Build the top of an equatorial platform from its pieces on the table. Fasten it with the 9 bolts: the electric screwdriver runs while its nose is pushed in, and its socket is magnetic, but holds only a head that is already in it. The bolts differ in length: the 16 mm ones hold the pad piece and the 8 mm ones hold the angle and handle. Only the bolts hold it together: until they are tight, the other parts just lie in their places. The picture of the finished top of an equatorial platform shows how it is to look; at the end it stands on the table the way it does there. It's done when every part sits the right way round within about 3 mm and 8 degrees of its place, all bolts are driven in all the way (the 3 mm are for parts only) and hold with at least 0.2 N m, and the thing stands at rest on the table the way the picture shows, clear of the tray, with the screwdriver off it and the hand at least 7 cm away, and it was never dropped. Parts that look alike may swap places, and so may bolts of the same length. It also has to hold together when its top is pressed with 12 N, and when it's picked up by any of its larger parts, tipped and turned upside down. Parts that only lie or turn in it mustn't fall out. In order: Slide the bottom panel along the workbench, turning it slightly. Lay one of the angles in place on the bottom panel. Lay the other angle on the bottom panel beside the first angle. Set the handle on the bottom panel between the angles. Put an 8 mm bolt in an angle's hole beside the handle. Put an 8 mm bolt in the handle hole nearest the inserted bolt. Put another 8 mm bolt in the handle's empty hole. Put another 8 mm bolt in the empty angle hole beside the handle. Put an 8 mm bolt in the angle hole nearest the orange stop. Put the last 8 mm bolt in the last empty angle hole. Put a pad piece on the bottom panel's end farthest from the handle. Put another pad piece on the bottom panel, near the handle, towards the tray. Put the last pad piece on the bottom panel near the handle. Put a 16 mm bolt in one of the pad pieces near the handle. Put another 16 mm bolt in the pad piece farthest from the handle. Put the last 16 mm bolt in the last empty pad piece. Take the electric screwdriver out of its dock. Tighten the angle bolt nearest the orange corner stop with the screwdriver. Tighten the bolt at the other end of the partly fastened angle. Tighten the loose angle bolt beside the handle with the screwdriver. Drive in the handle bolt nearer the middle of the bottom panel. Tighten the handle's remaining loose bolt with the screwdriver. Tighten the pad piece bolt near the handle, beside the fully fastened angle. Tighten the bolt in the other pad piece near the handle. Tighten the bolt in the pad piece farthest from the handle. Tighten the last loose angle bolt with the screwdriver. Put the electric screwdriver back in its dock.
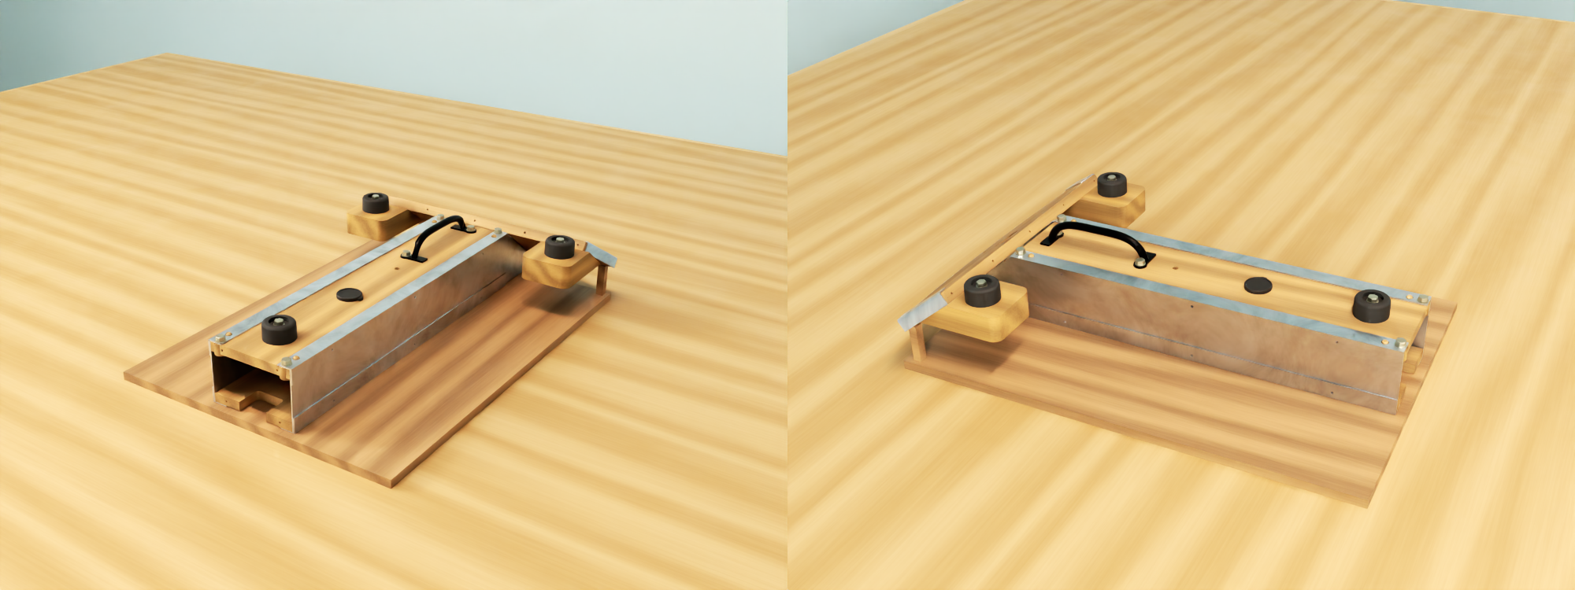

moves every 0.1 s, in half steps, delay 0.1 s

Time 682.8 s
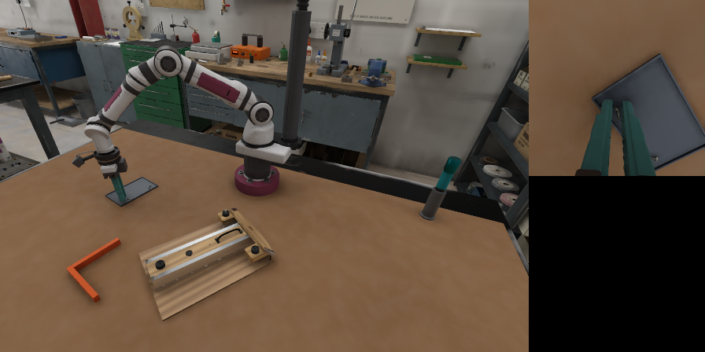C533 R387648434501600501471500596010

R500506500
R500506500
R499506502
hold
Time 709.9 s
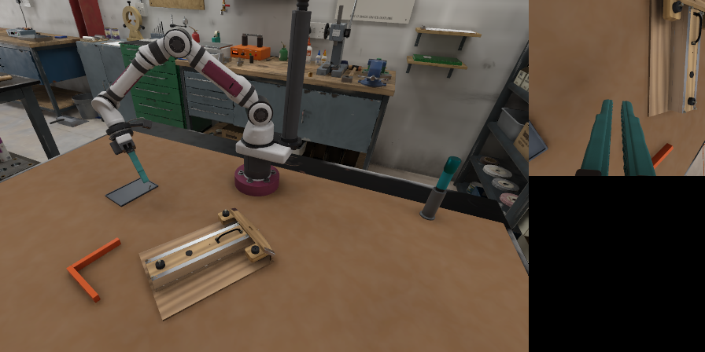C533 R414622422543583466544447428010

R468504576505440541500
R468512576507438540500
R469516574510438539500
R471528570511438537500
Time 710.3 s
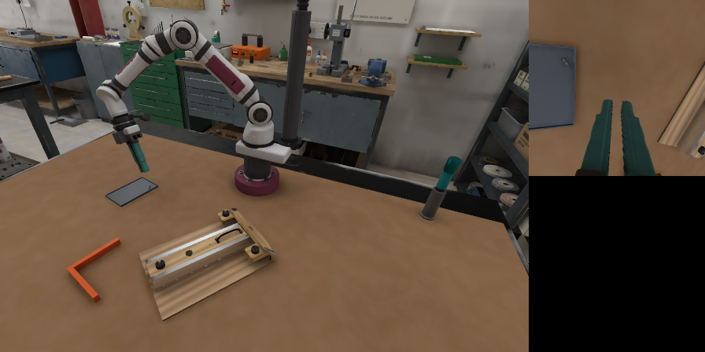C533 R408623437528594482582467454010

R472542566513438536500
R479558550513442531500
R487572527511452524500
R496576509510466517500
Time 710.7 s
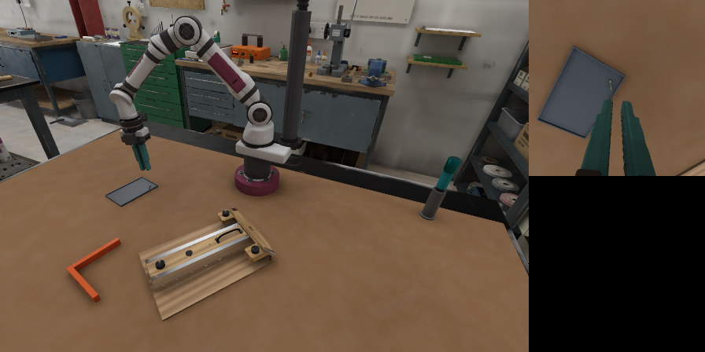C533 R404630450510599495599489487010

R501566503506480511500
R504548502
R502530501501498503500
R500516500
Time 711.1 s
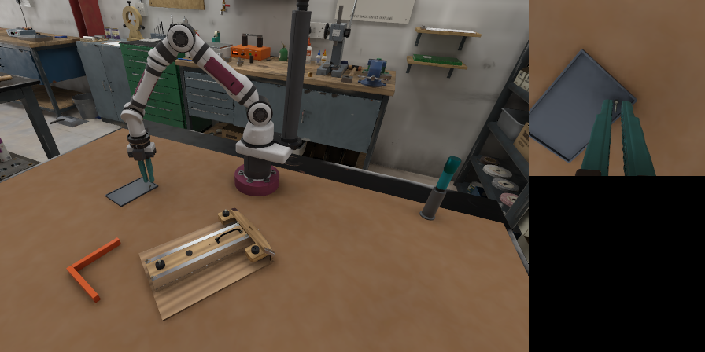C533 R403645453500600501600499508010

R498506499
hold
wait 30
R500502500
R499506502
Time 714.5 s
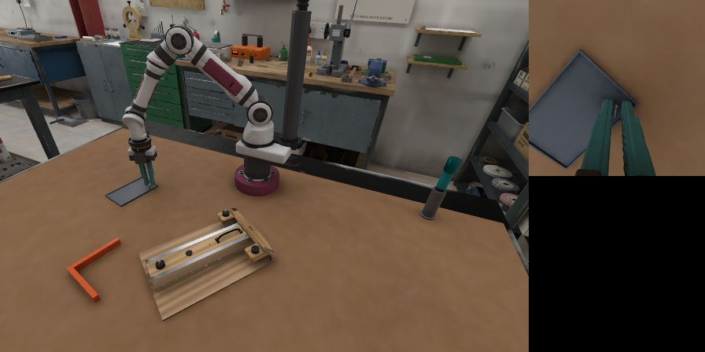C533 R403648453500600502600500508010

R499508502
R497508501
R500508500
R500508500
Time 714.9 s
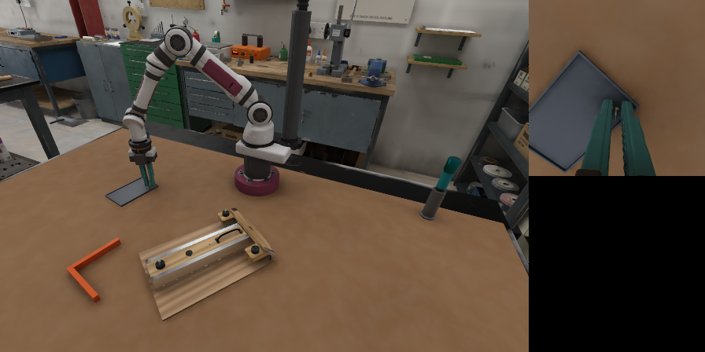C533 R403649453500600502600500508010

hold
R502502501
R502500501500500500497
hold
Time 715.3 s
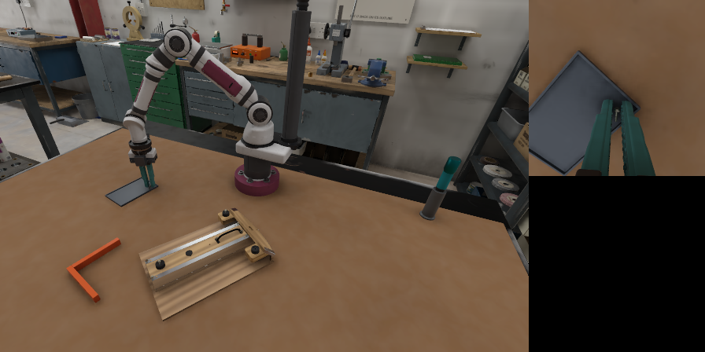C533 R403650453500600502600500508009

hold
hold
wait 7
R498496499
R496488498
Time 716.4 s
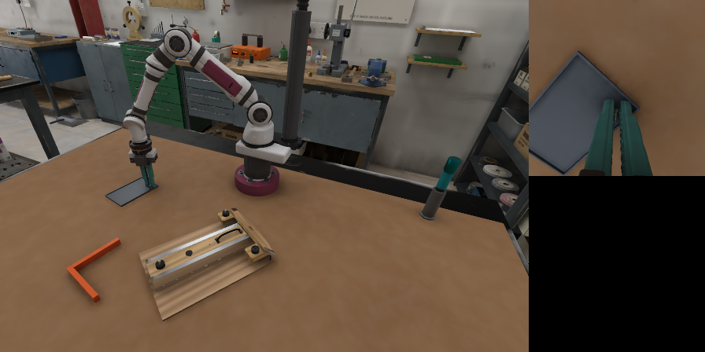C533 R403650453500600502600500508006

R491488496
R486494492
R487506495
R493512497
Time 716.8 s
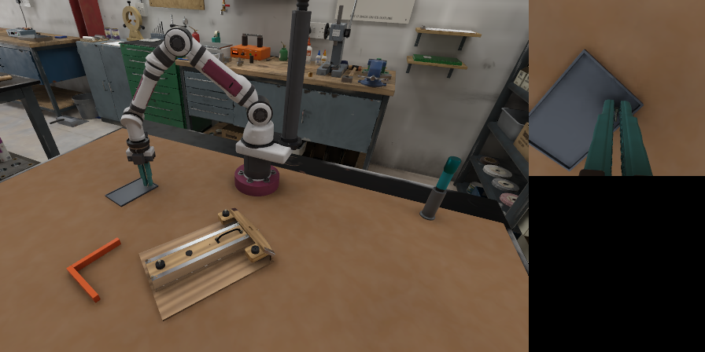C533 R401648452500600502600500508006

R496510500
R498504499
hold
hold
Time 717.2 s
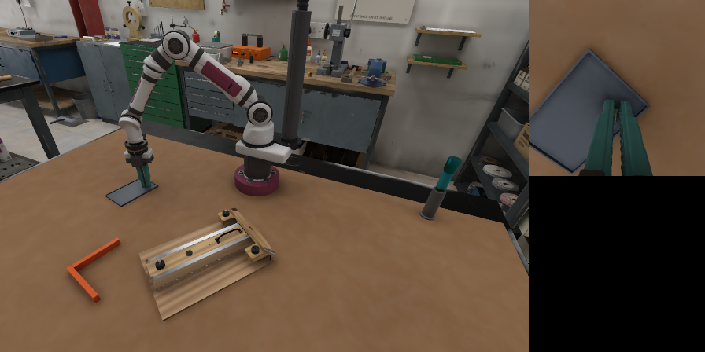C533 R400650452500600502600500508006

hold
R500500500500500500504
hold
hold
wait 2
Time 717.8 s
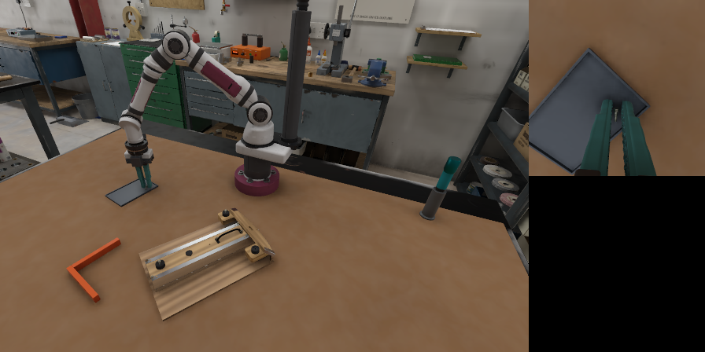C533 R400650452500600502600500508010

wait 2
R500492500
R500484500
R500484500
hold
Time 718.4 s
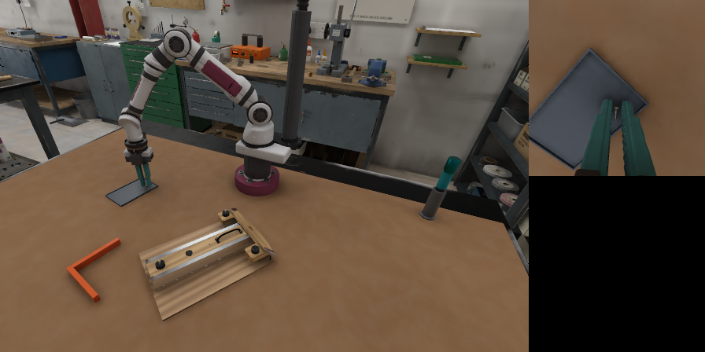C533 R400648452500600502600500508010

hold
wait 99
R498502504498498499500
R497504507496496500500
R498506506
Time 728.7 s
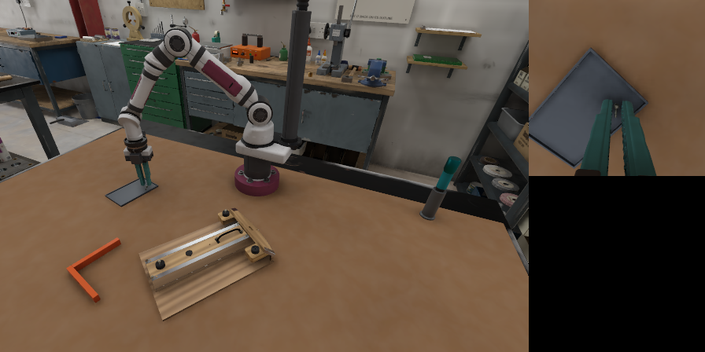C533 R400647452500600502600500509010

R500508504498498499500
R501508503
R500508500
hold
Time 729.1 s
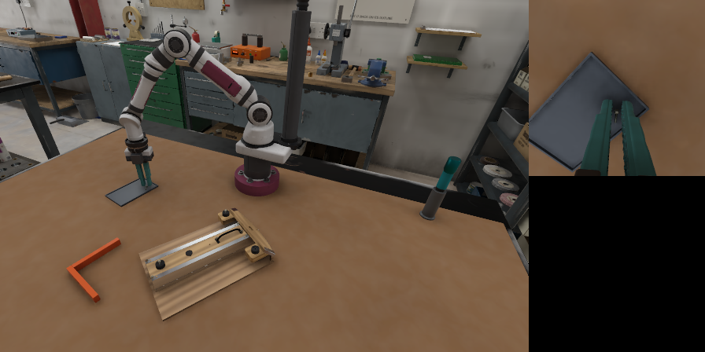C533 R400649453500600499599500511010

hold
R500500500500500500496
hold
hold
